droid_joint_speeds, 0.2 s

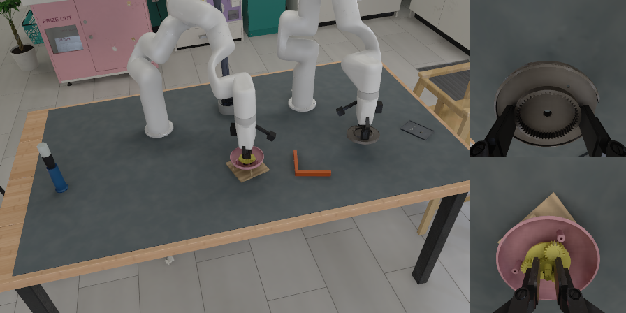R joints 112 41 -75 124 50 56 -59, 407 -13 81, -1 0 -100, 92 -40 -1, 19. L joints 31 -10 -52 151 -14 31 -119, 415 450 89, 8 1 -100, -94 34 -7, 75. Camera 1552 -256 1082, -74 13 -66, 22 97 -6

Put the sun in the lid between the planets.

[0.09, -0.06, -0.11, 0.01, -0.09, 0.05, 0.04, 0.79, 0.00, -0.47, 0.08, -0.12, 0.06, 0.55, -0.02, 0.26]
